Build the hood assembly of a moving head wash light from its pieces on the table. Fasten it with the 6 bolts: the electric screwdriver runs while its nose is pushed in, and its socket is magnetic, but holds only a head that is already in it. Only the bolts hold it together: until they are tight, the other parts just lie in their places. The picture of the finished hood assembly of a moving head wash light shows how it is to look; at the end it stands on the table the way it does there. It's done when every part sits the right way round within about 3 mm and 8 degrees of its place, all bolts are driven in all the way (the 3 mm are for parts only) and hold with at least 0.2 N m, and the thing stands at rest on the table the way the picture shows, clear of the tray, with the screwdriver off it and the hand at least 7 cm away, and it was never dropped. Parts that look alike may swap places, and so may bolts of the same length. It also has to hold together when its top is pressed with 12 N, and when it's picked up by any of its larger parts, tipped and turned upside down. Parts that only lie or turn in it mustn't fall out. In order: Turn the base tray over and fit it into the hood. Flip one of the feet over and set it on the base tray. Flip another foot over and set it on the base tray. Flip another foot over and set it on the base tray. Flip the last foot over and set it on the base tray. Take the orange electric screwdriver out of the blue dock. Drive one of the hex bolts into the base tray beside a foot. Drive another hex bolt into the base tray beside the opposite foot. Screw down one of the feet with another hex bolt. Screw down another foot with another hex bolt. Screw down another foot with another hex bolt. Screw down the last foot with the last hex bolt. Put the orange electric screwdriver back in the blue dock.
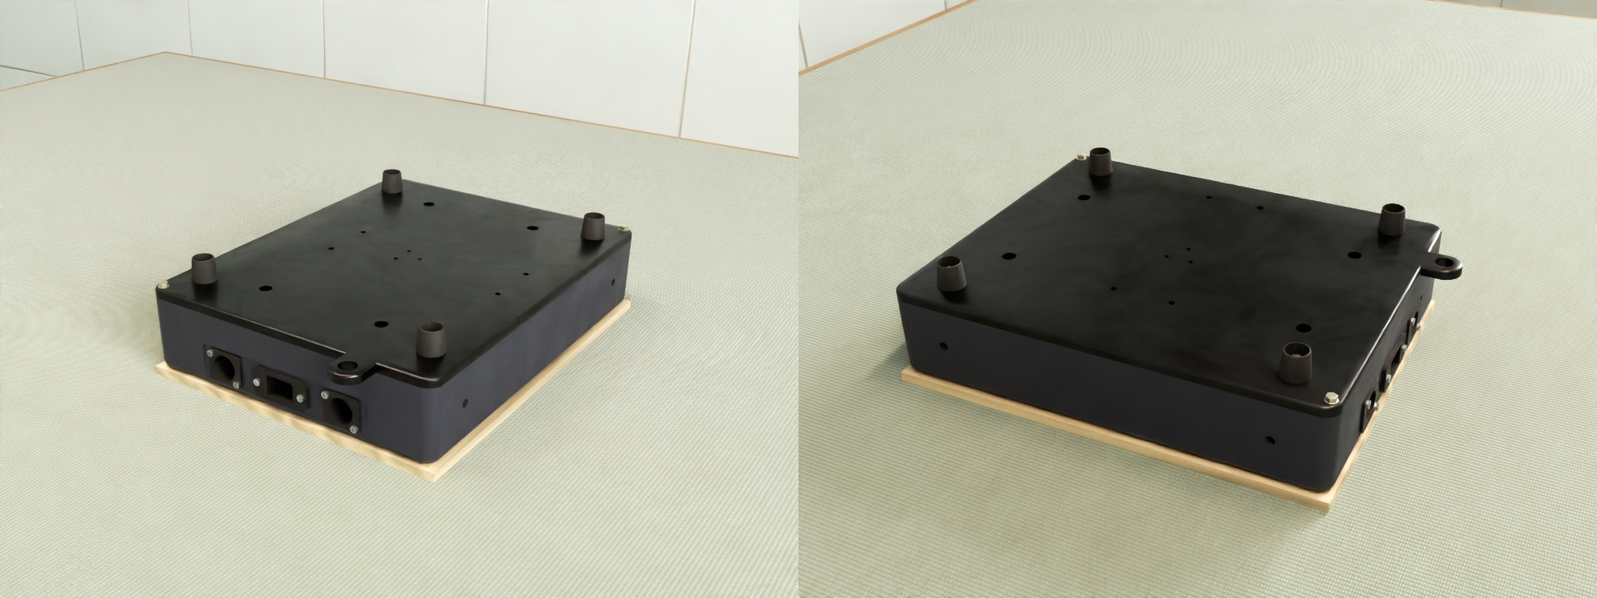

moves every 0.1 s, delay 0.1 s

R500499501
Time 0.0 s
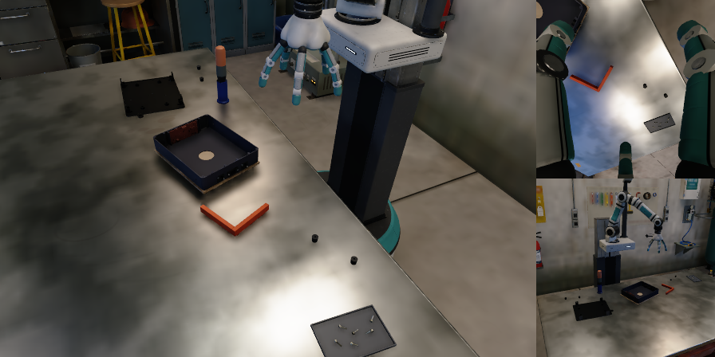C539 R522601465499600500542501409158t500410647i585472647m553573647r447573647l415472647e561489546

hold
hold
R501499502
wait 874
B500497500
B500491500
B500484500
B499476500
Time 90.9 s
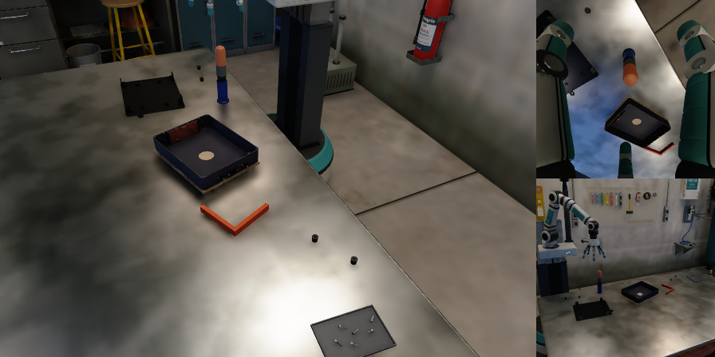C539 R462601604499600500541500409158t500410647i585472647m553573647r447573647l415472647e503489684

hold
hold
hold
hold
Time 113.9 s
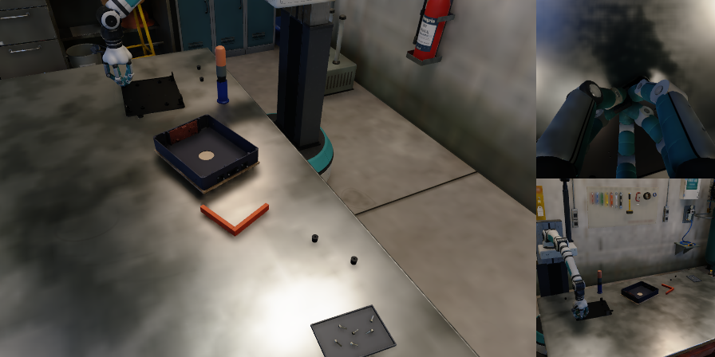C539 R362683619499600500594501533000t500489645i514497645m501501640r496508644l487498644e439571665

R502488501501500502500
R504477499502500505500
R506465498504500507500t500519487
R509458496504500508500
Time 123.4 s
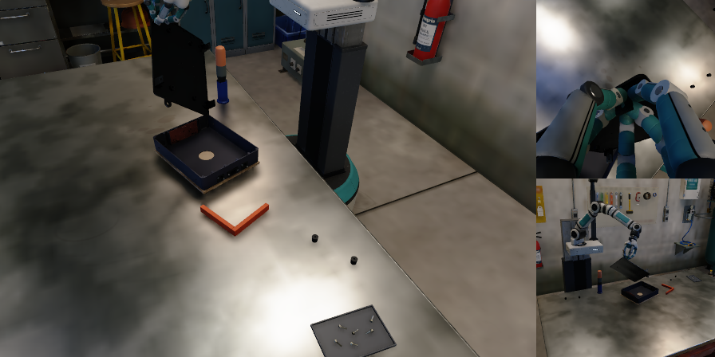C539 R428590535444576532581543541000t500490644i514497645m501501640r496509645l487498644e512507598

B500549500
Ri471505479r515477478 B500543500
B500537500
B500530500
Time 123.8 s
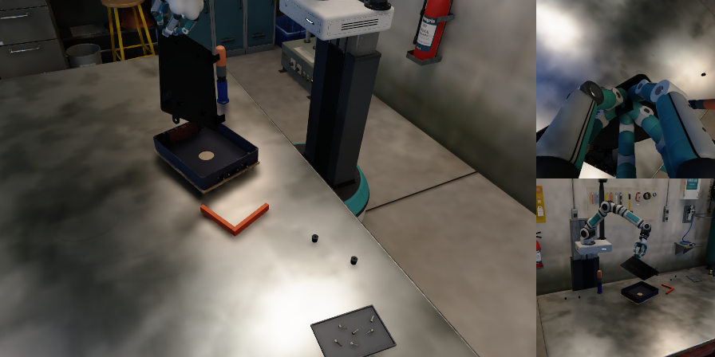C539 R438590513444576532581543541000t500490644i514497645m501501640r496508645l487498644e522507575

B500523500
B500515500
hold
hold
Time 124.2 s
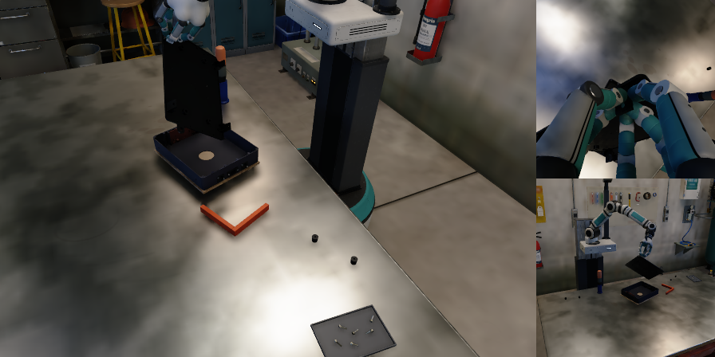C539 R441590506444576532581543541000t500490644i514497645m501501640r496508645l487498644e525507569

hold
hold
hold
hold
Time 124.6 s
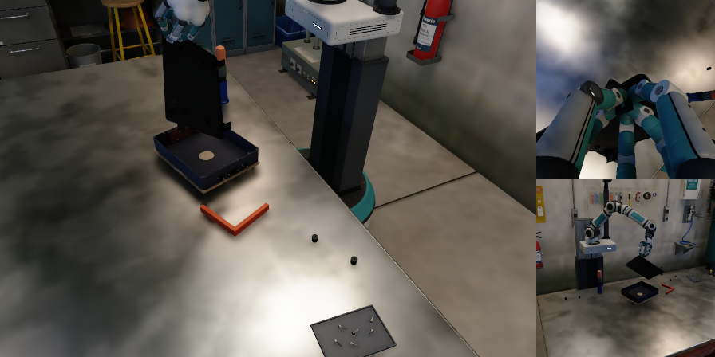C539 R441590506444576532581543541000t500490644i514497645m501501640r496508645l487498644e525507569

hold
Ri471504479
hold
hold
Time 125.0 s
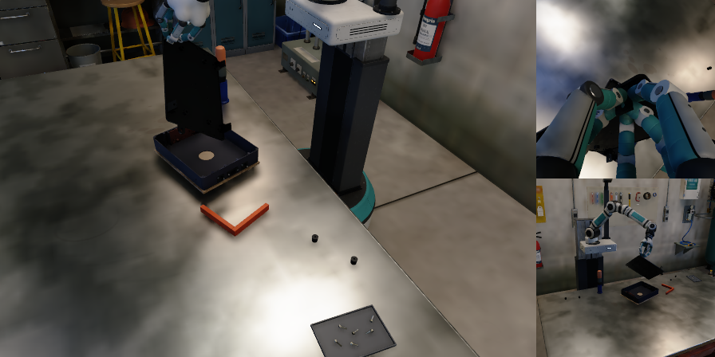C539 R441590506444576532581543541000t500490644i514497645m501501640r496508645l487498644e525507569

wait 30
Rl528500480
hold
hold
hold
hold
hold
hold
hold
hold
hold
hold
Ri471503479
hold
hold
hold
hold
hold
hold
hold
hold
hold
hold
hold
hold
hold
hold
hold
hold
hold
hold
hold
Rt499517489
hold
hold
hold
hold
Rt499517489
Rt499517489
Rt499517489
Rt499517489
Rt499517489
Rt499517489
Rt499517489
Rt499517489
Rt499517489
Rt499517489
Rt499517489
Rt499517489
Rt499517489
Rt499517489
Rt499517489
hold
hold
hold
hold
hold
hold
hold
hold
hold
hold
hold
hold
hold
Rm489483481
hold
hold
hold
hold
hold
Ri471502479
hold
hold
hold
hold
hold
hold
hold
Rt499517488
Rt499517488
hold
Rt499517489m489483482
Rt499517489
Rt499517489
Rt499517489
Rt499517489
Rt499517489
Rt499517489
Rt499517489
Rt499517489
Rt499517489
Rt499517489
Rt499517489
Rt499517489
Rt499517489
Rt499517489
Rt499517489
Rt499517489
Rt499517489
Rt499517489
Rt499517489
Rt499517489
Rt499517489
Rt499517488
Rt499517488
Rt499517488
Rt499517488
Rt499518488m489484482
Rt499518488i471502480
Rt499518488
Rt499517488
Rt499518488
Rt499518488
Rt499518488
Rt499518488i471502479
Rt499518488
Rt499517488
Rt499517488
Rt499518488
Rt499518488
Rt499518488l529500479
Rt499517488
R501498502t499517488e498496496
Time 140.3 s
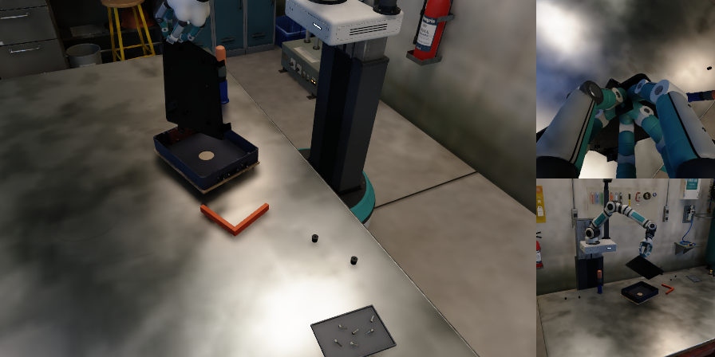C539 R441590506444576532581543541000t500490644i514497645m501501640r496508645l487498644e525507569

Rt499518488
R501498501t499518488e497493495
Rt499518488e497492495
Rt499517488e497490495
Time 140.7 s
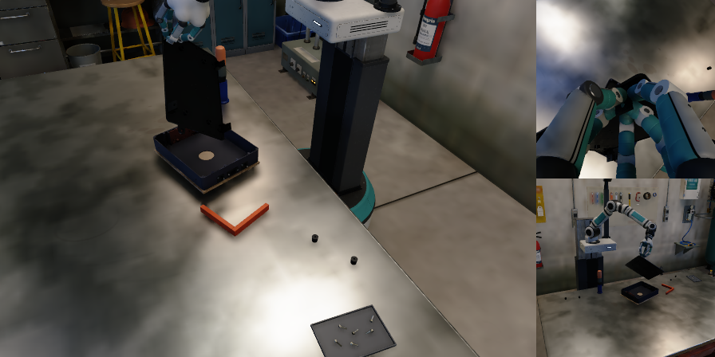C539 R441591506444576532581543541000t500490644i514497645m501501640r496508645l487498644e525505568

Rt499517488e497491495
Rt499518488e497490494
Rt499518488e496488494
Rt499518488e496488493
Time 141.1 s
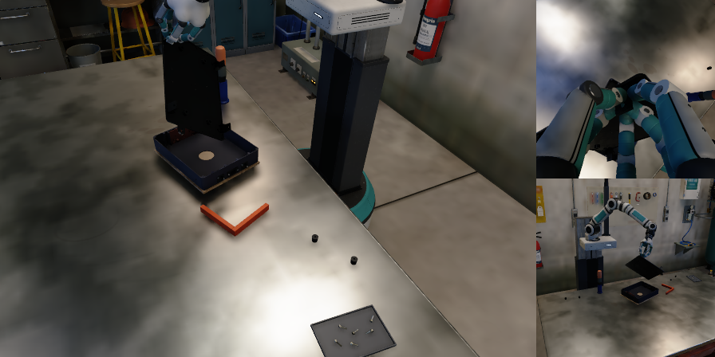C539 R441590505444576532581543541000t500489644i514497645m501501640r496508645l487498645e523499566

R501498502t499517489e496488493
Rt499517488e495485491
Rt499518488e494481490
Rt499518488e494483489
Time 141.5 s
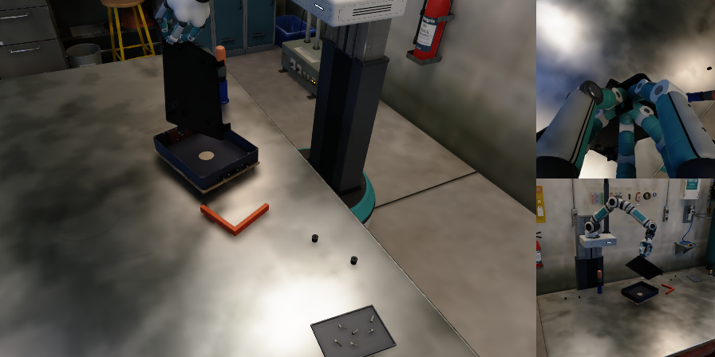C539 R441590505444576532581543541000t500489644i514497645m501501640r496508645l487498645e523495564

Rt499518488e494484490
Rt499517489e494484490
Rt499517489e494485490
Rt499517489e494485490
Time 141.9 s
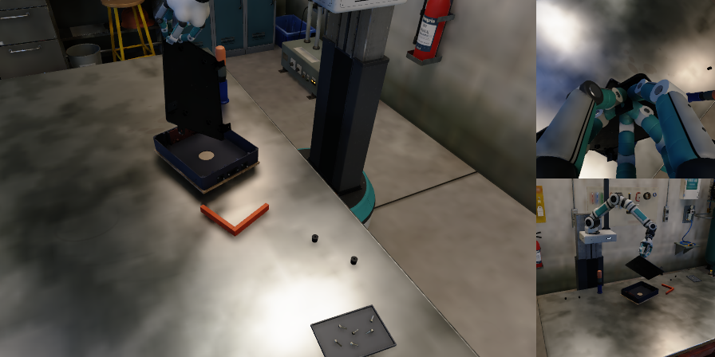C539 R441591505444576532581543541000t500489644i514497645m501501640r496508645l487498645e521489561

Rt499517489e494486490
Rt499518489e494486490
Rt499517489m489484483e494487490
Rt499517489e495488490
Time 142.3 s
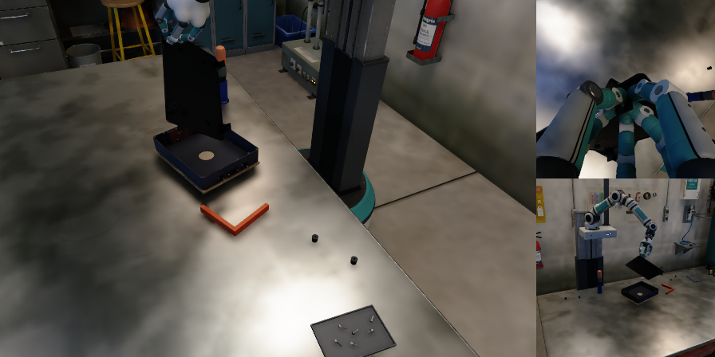C539 R441591505444576532581543541000t500489645i514497645m501501640r496508645l487497645e519484558

Rt499517488e495489491
Rt499518488e495490492
Rt499518489e496492493
Rt499517489e497493494
